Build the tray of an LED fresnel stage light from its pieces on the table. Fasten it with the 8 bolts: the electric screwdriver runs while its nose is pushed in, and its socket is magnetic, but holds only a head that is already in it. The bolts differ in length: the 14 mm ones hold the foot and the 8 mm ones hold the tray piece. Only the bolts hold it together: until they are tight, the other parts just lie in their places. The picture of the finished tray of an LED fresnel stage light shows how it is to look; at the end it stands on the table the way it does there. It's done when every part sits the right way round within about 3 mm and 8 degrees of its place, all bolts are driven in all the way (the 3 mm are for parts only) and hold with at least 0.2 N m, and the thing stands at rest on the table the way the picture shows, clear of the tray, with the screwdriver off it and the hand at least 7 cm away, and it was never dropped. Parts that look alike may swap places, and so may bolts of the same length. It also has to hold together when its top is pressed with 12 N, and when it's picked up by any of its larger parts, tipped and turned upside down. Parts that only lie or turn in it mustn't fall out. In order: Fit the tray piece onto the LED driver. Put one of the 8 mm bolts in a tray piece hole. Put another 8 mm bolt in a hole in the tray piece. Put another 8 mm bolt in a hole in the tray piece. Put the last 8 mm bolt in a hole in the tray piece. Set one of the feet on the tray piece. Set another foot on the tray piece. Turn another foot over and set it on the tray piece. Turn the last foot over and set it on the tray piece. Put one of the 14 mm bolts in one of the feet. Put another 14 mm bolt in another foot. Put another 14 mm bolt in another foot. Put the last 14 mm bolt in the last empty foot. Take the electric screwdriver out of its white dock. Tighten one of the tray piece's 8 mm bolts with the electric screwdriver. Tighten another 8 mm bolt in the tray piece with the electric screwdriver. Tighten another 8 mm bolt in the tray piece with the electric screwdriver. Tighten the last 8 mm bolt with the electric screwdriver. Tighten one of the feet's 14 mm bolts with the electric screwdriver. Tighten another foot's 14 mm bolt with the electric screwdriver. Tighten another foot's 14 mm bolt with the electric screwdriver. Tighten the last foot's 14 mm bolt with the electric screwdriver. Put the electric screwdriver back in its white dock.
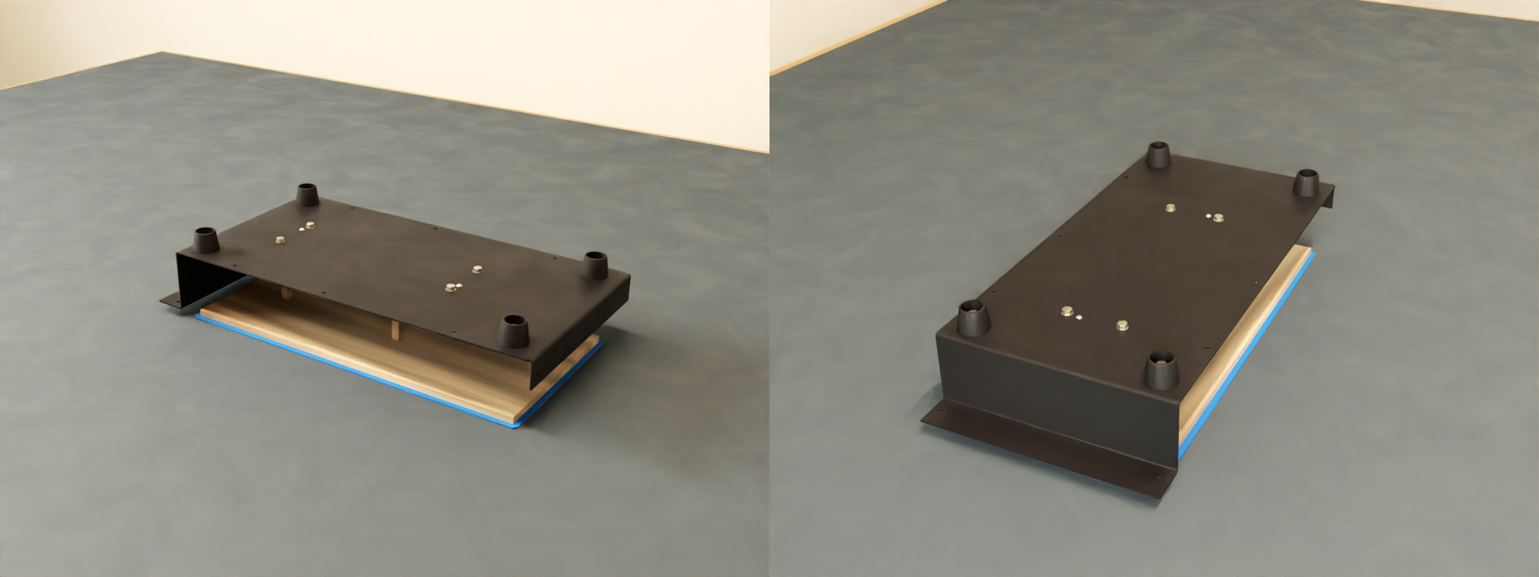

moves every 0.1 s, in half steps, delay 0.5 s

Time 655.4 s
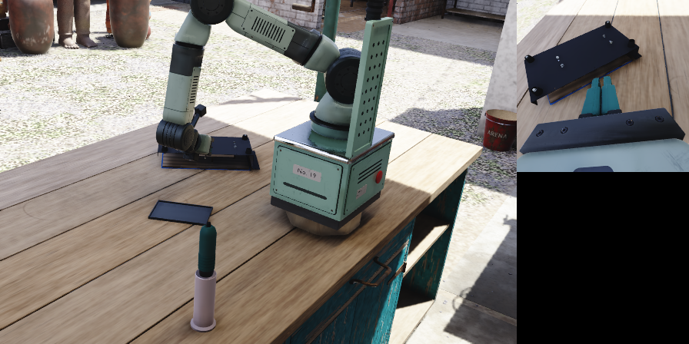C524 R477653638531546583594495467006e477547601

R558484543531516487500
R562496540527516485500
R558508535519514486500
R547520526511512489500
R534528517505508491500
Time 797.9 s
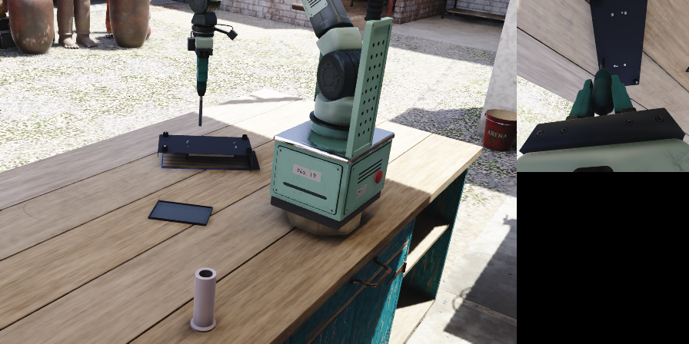C524 R463616685501600499518499402030e525517650

R484502500500502502500
hold
R498498500
hold
hold
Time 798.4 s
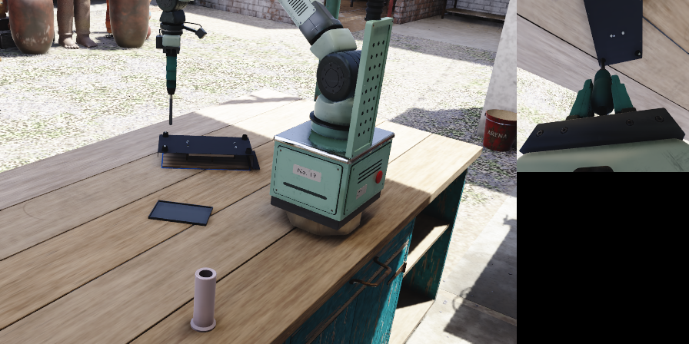C524 R443616683501600500509499400030e510527650

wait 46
R500500500500498498500
R500500500500490498500
R498500500500480500500
R498498500500470502500
R498498500500466500500
R500498500500470500500
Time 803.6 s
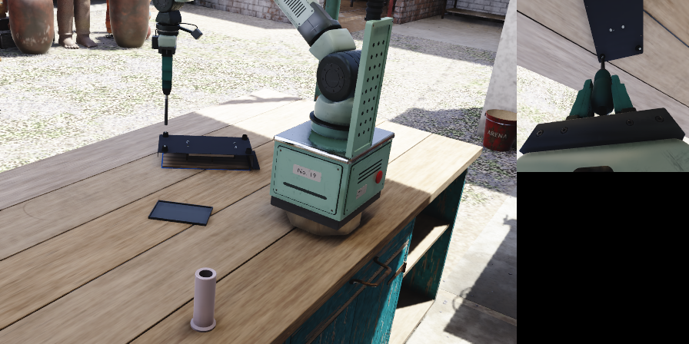C524 R440616683500600500508500400030e509528650

R500500500500476500500
hold
hold
hold
hold
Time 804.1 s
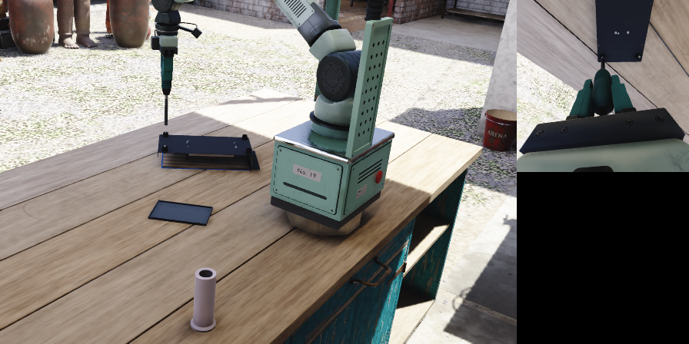C524 R440617683501600500531500405030e509529651

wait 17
R500500500
R500506500
R500512500
R498516500
R498516500
R500514500
R500510500
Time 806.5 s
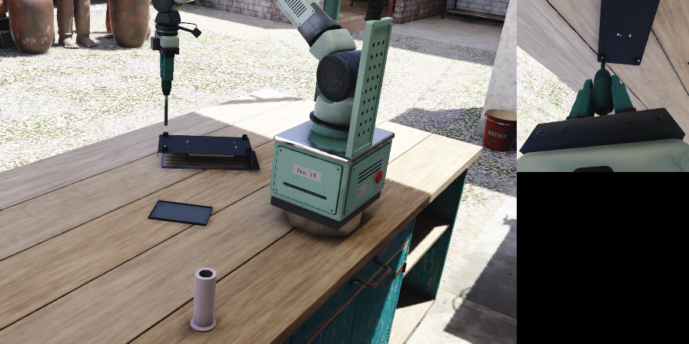C524 R440617683500600500538500408030e509530652

R500506500
R498504500
R500502502
R500502502
R500500500
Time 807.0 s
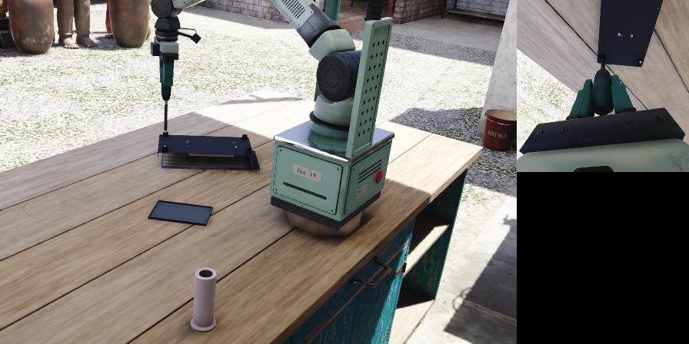C524 R440621683501600500538500408030e508531652

R498500498
hold
hold
hold
hold
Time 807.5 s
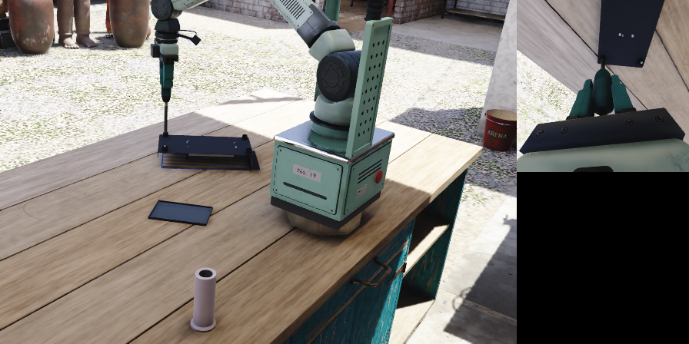C524 R440622683501600500538500408030e508532653

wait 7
R500500502
hold
R500500500502498502500
R500500500
hold
R502500502
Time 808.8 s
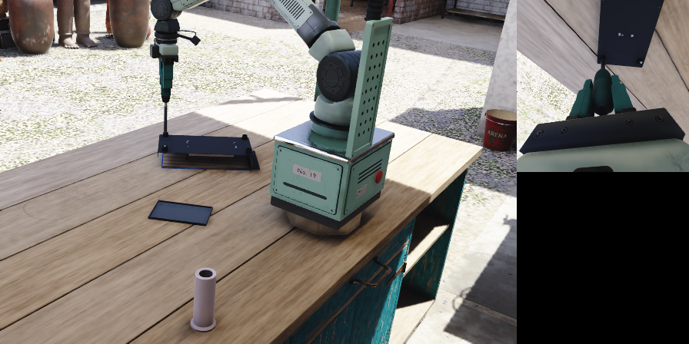C524 R439623683501600500538499408030e508532653

R502500502
hold
hold
R498502500
hold
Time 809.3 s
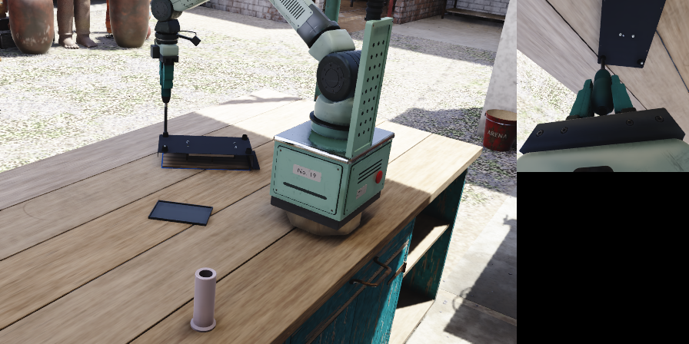C524 R440623683500600500539500408030e508532653

hold
R500502500
hold
hold
R500502500
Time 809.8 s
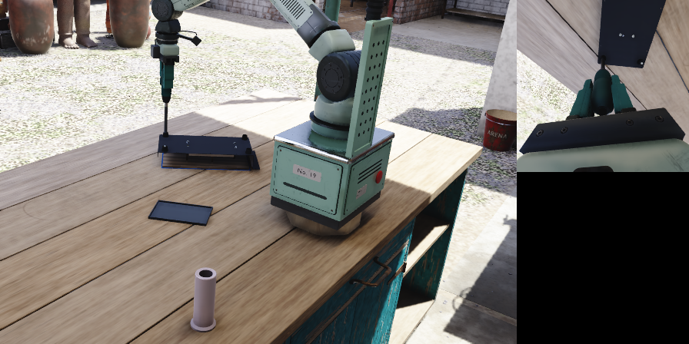C524 R440623684500600500539500408030e508532653

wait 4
R500500500
hold
hold
hold
R500500498
R502500500
hold
R498498502
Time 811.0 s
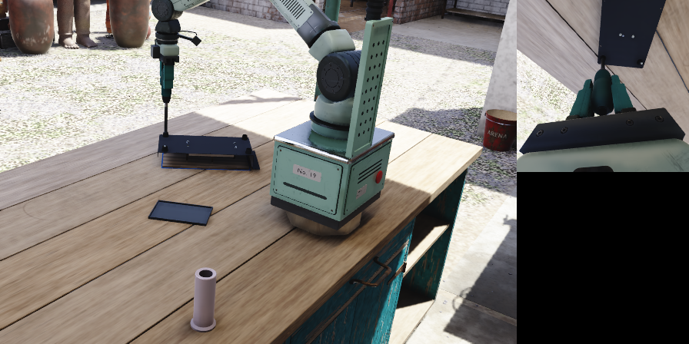C524 R440623683500600500539500408030e508532653

hold
R498500500
hold
hold
hold
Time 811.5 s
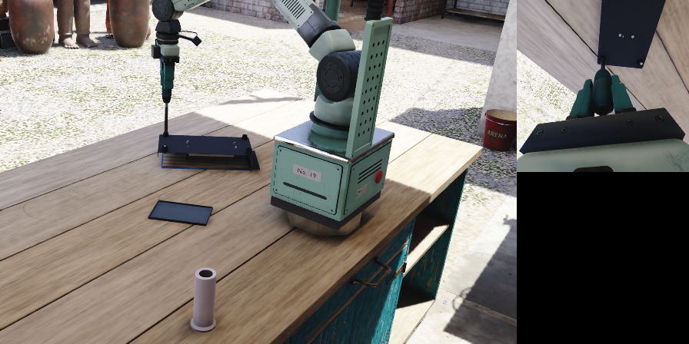C524 R440623683500600500539500408030e509532653

hold
hold
hold
hold
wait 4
R498500500
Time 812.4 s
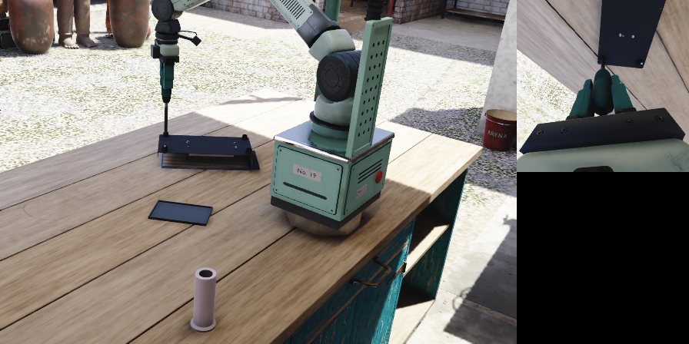C524 R440623683500600500539500408030e508532653

R498498500
R498498498
R500500498
R502500500
R504500502
R502500504
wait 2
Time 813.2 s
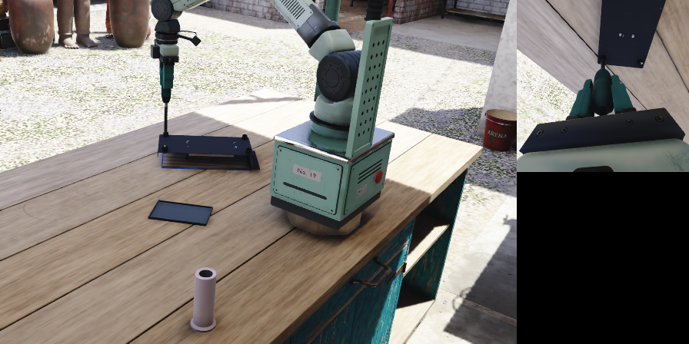C524 R440623683500600500539500408030e508532653

R500500500
hold
R498502500
hold
hold
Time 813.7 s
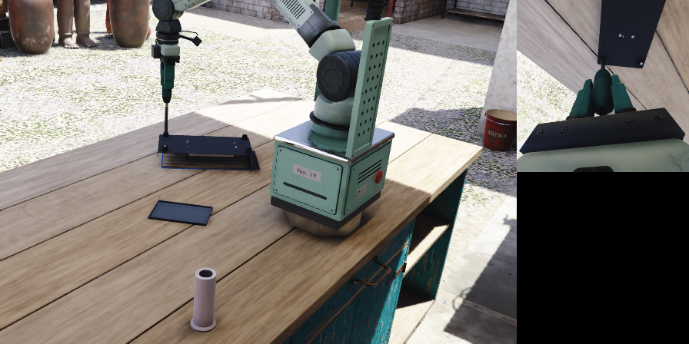C524 R440623683500600500539500408030e509532653

hold
hold
hold
hold
hold
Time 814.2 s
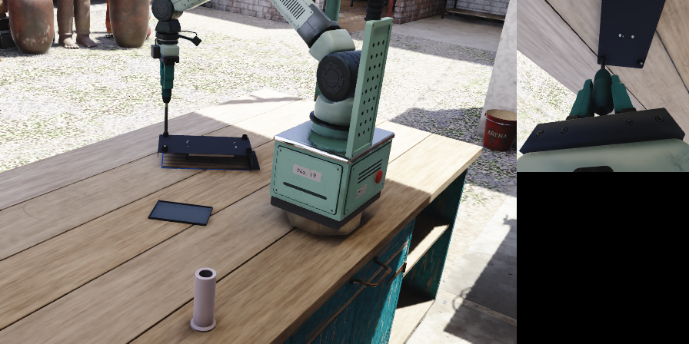C524 R440623683500600500539500408030e508532653

hold
hold
R500502500
R500504500
R500508500
R500510500
hold
R500508500
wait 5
R500508500
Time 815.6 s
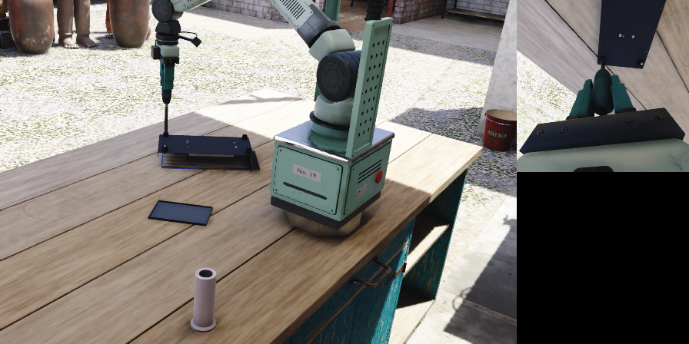C524 R440624683500600500539500408030e508532653

hold
hold
hold
hold
hold
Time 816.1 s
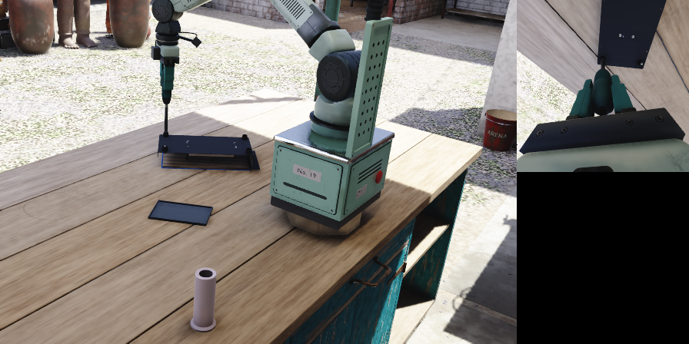C524 R440624683500600500539500408030e508532653

R498508502
hold
R500508500
R500508500
hold
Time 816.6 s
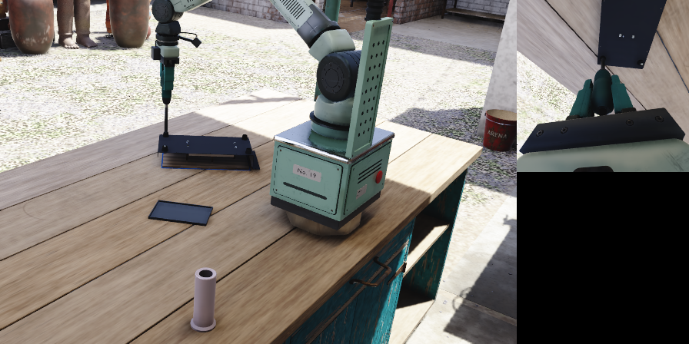C524 R440624683500600500539500408030e508532653

hold
R500508500
hold
hold
R500508500
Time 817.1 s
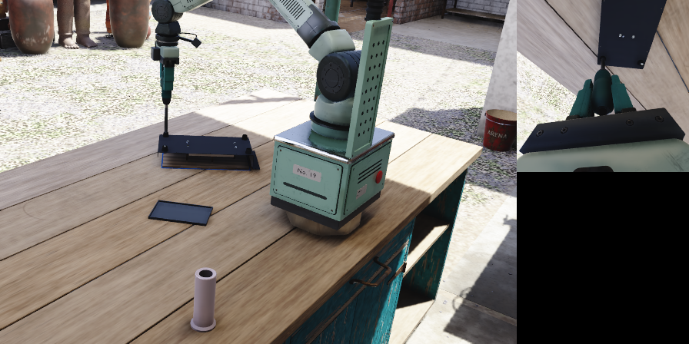C524 R440624683500600500539500408030e508533653

hold
hold
hold
hold
R500508502
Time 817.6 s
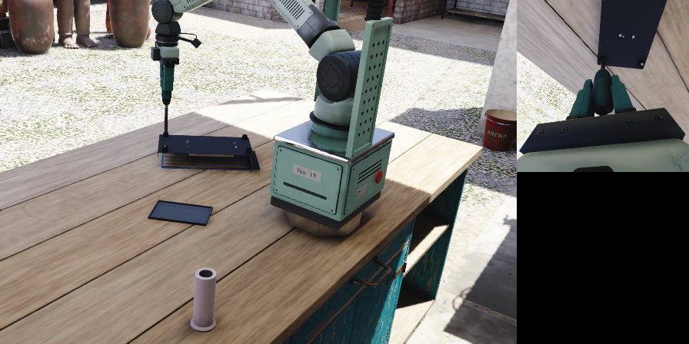C524 R440625683500600500539500408030e508533653

hold
hold
R500508500
hold
R500508500
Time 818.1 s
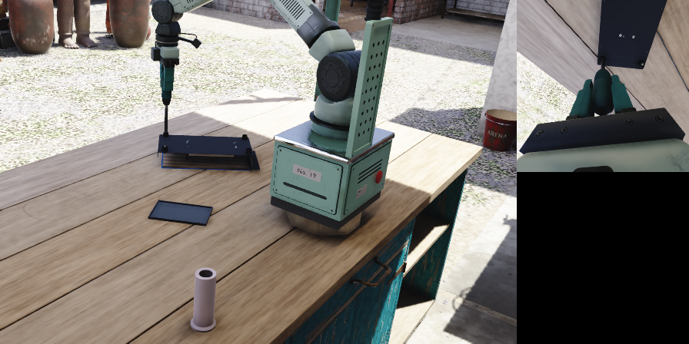C524 R440625683500600500539500408030e508533653

hold
hold
R498508502
hold
hold
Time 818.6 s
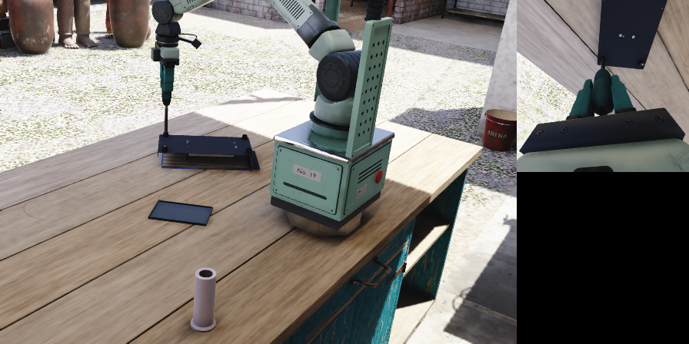C524 R440625683500600500539500408030e508533653

R500508500
hold
hold
hold
hold
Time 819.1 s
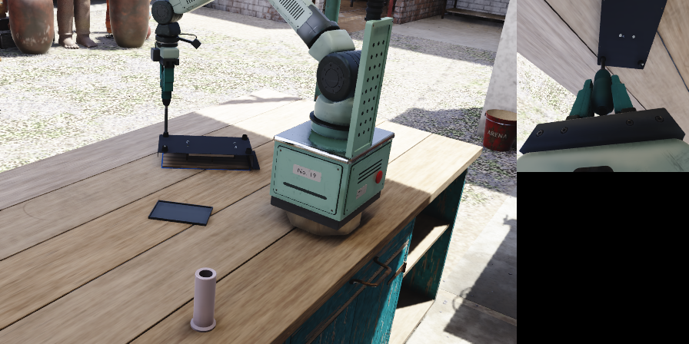C524 R440625683501600500539499408030e508533653

hold
hold
hold
hold
hold
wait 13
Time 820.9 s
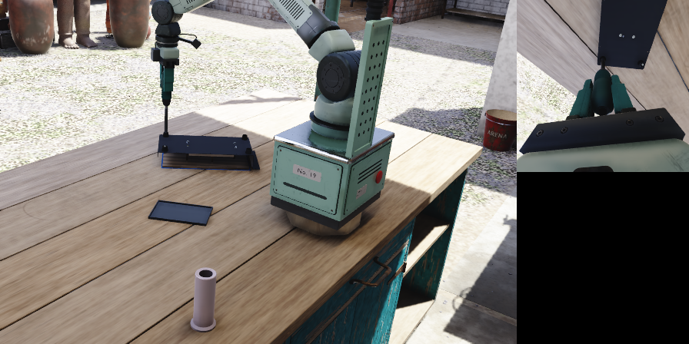C524 R440625683500600500539500408030e508533653

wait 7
R500502500
R500498500
R500490500
R500480500
R501470490500502500500
R502466476500504500500
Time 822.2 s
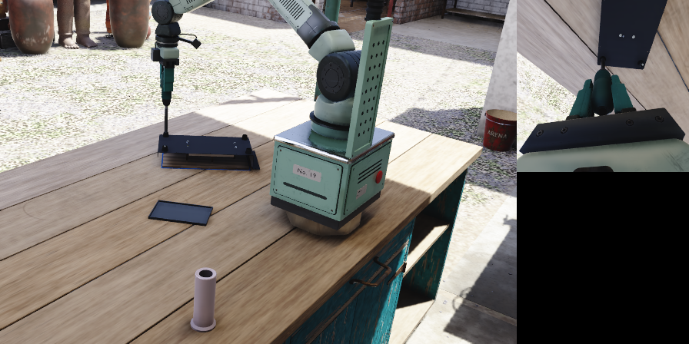C524 R440625683500600500539500408030e508533653

R506472453500506500500
R508478435500508498500
R508486419500512498500
R507494409498512500500
R508498421498510500500e507472471
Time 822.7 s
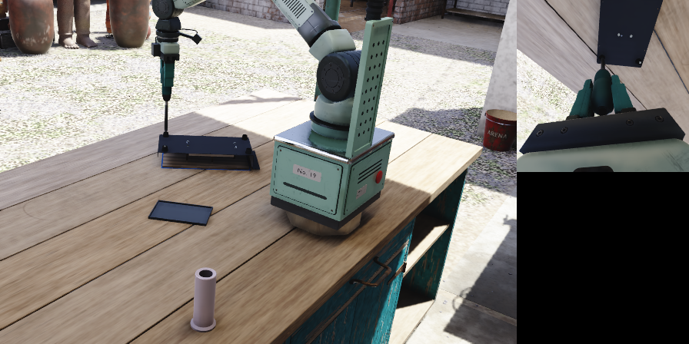C524 R440621683500600500539500408030e509531652

R506498437500508500500
R504500457500506500500
R504502476
R503500492
hold
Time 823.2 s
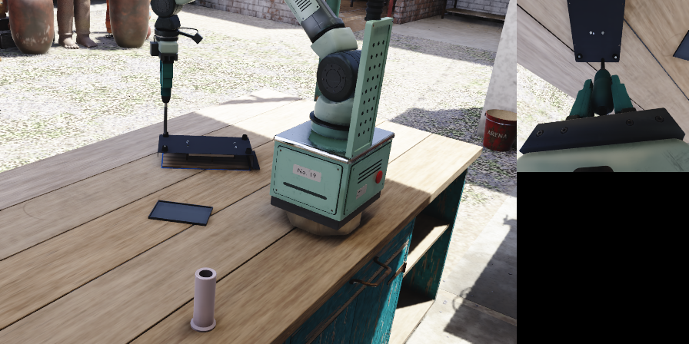C524 R442617662500600500530500405030e511520643

hold
hold
hold
hold
hold
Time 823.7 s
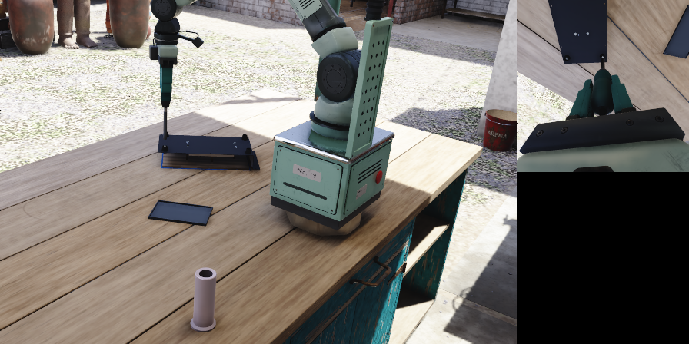C524 R443617654500600500526500403030e512517639

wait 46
R500500500
R500504500
R500510500
R500516498
R500518498
R500514500
R500510500
R500506500
R500504500
hold
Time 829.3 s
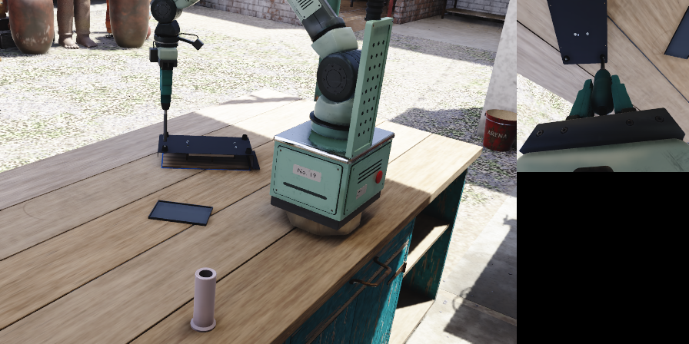C524 R443619654500600500526500404030e511518639

R500500500
R498500500
R498502498
hold
hold
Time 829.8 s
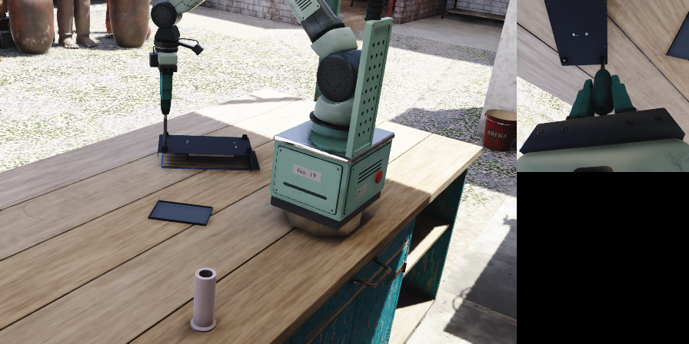C524 R444622654500600500526500404030e510519640

R500498500
hold
hold
hold
hold
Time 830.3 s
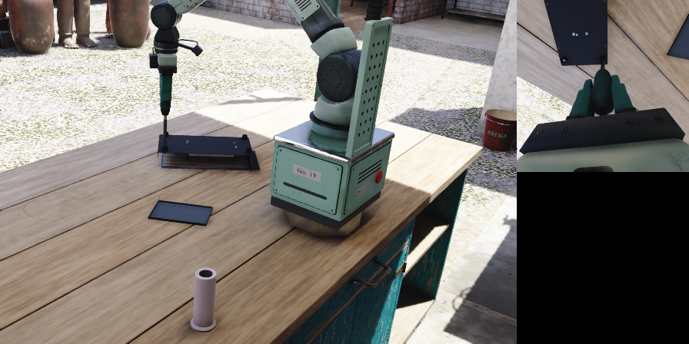C524 R443623654500600500526500404030e510519639

hold
hold
hold
hold
R500500502
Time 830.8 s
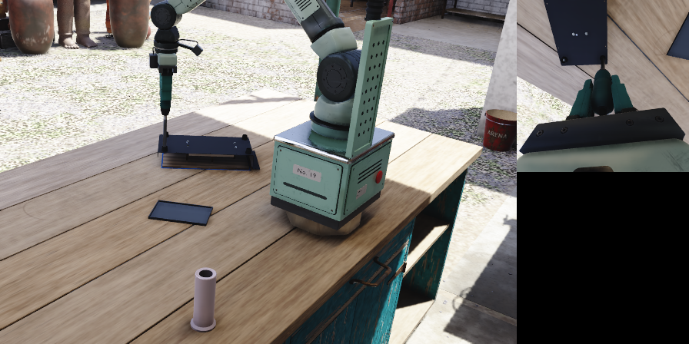C524 R443623654500600500526500404030e510519640

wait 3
R500500502
R500502504
hold
R502500502
R500500500
hold
hold
R500502500
